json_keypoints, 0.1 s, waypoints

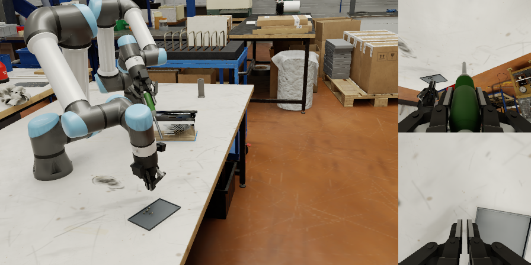R 532 -560 72, -7 26 -96, 95 -26 -14, 6. L 402 -191 236, 44 -44 -78, 70 72 -1, 30. Camera 982 -1584 703, -24 89 -38, 97 24 -4
{"right": {"points": [540.1, -591.8, 187.3, 519.3, -556.8, 73.7, 544.1, -563.6, 70.0]}, "left": {"points": [348.7, -138.5, 330.6, 419.1, -172.7, 236.2, 384.1, -208.7, 236.6]}}

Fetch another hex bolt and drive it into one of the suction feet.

{"right": {"points": [538.0, -606.8, 188.7, 520.9, -576.4, 72.9, 546.3, -589.9, 69.3]}, "left": {"points": [348.4, -137.8, 330.7, 408.3, -183.2, 236.7, 394.4, -197.6, 236.9]}}
